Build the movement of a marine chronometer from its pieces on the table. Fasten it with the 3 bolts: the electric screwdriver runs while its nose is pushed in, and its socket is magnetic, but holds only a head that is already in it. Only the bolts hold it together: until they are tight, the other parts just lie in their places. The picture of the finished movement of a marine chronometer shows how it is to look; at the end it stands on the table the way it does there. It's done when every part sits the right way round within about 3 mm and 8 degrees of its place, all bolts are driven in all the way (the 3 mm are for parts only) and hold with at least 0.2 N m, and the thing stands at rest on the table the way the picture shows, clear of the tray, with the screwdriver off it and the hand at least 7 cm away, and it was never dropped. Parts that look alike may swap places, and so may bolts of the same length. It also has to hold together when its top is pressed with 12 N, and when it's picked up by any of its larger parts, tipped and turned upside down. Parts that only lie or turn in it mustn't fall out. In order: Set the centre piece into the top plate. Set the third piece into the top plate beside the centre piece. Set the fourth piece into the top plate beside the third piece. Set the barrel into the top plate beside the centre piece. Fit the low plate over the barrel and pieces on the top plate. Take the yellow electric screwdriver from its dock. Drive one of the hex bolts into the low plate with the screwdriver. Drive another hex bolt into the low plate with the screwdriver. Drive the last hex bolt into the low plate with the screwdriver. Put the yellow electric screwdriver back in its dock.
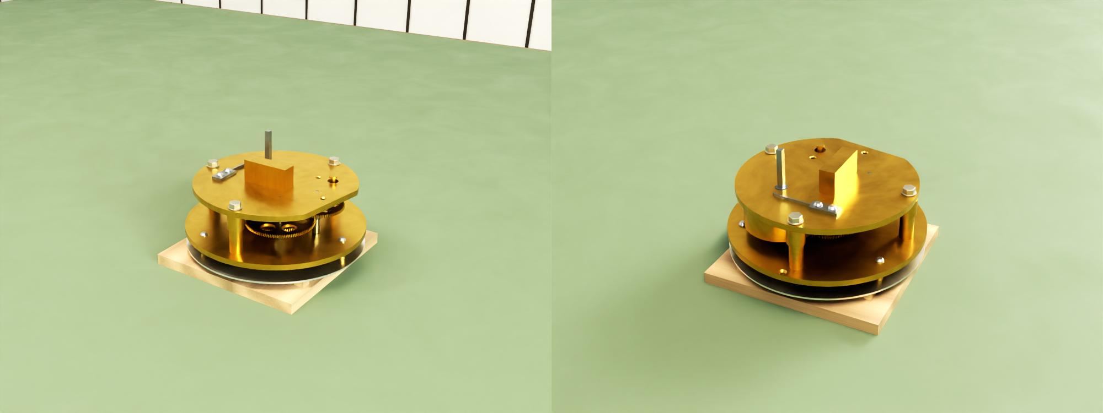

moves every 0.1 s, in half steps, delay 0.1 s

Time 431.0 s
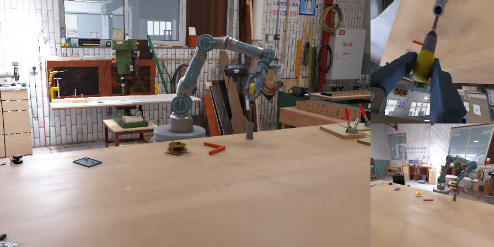C512 R601564748462577448581500441034e534496798

hold
hold
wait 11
B499497500
B496490500
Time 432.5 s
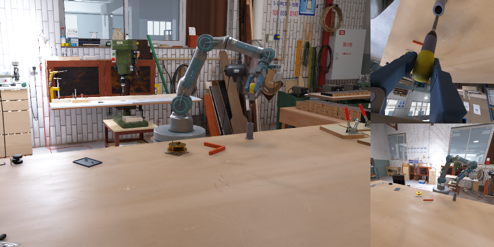C512 R601564748462576448581500441034e534496798

B492480500
B488469500
B484459500
B481451500
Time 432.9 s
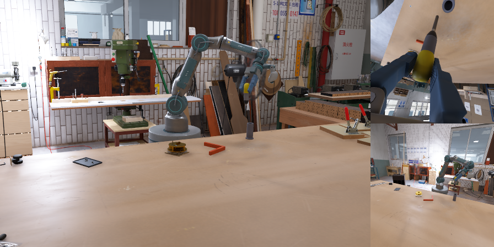C512 R591564748462576448581500441034e525496797

B479445500
B477440500
B476437500
B476437500
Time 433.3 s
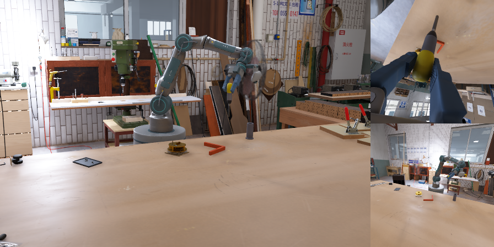C512 R565564747462576448581500441034e501496796

B477439500
B478443500
B480448500
B483456500
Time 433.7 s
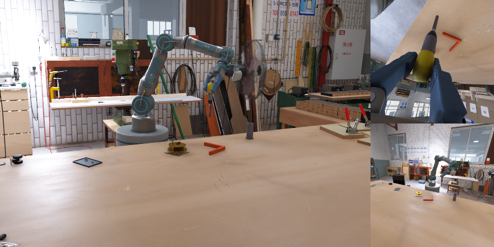C512 R538564745462576448581500441034e474496795

B487465500
B491475500
B495486500
hold
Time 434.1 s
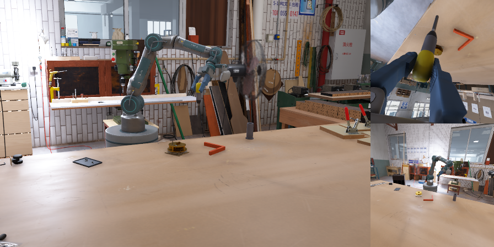C512 R523564744463577448581500441034e457496794

hold
hold
hold
hold
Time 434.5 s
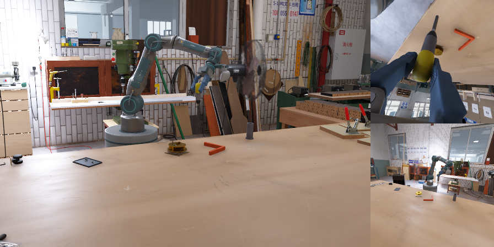C512 R523564744462576448581500441034e456496794

hold
hold
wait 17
R494496499501498502500
R488494494504494505500
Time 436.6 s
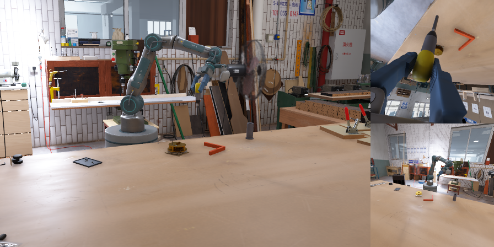C512 R523564744462576448581500441034e456496794

R476494483509488509500
R463498472513478515500
R452502457518470519500
R446508444523462526500
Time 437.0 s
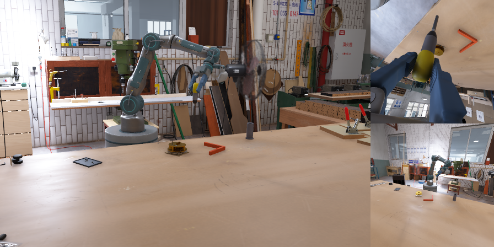C512 R519564741462577448586509450034e452495793

R442516433527458529500
R438524429526456530500
R434526428528454530500
R430528430527452530500
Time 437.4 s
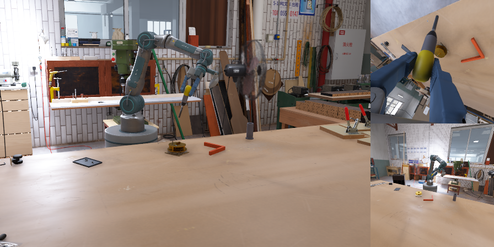C512 R507568727461578451592534481034e446493790

R427532433526454529500
R421532437526454529500
R420534443528454528500
R418536447528454528500
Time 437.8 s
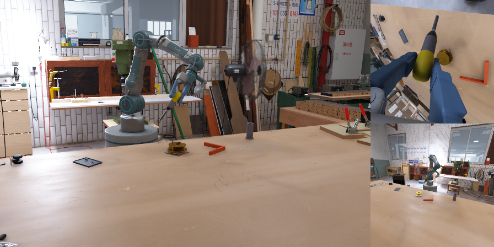C512 R492576712460579453582554521034e440492788

R418536450528454530500
R414536454526454530500
R413536456527454528500
R411534460528454528500
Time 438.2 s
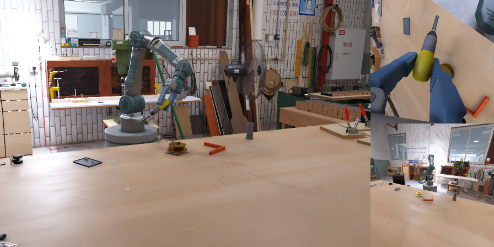C512 R474584701459580456555560558034e436492786

R412536462529452527500
R414538462528452527500
R414538461527452527500
R418538458527452528500
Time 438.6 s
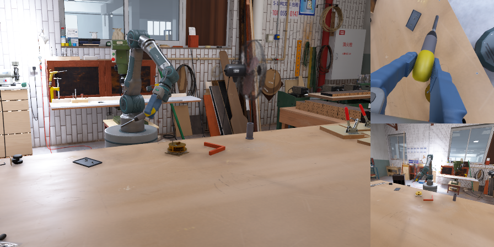C512 R455593692459581458518552583034e433492783

R418540454528452527500
R422544450528452526500
R424548448527454524500
R429550446525454523500
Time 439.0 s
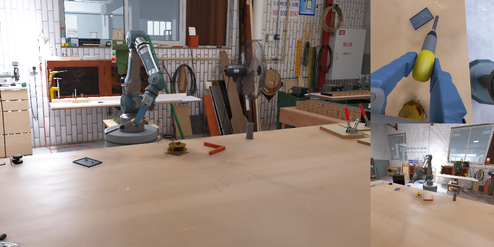C512 R438603682459582461478532592034e432493776

R434548448524456523500
R440548455520462521500
R452546465516470516500
R465540477511478511500
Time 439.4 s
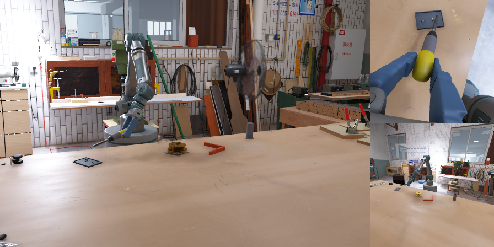C512 R424614671458583464446509584034e431497762

R480532486506486507500
R491526495502494504500
R497518500
R499510502
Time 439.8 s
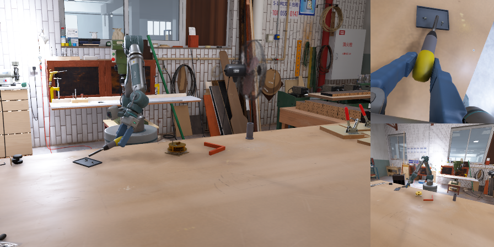C512 R418623667457583464436500577034e431501755

R500504503
hold
hold
hold
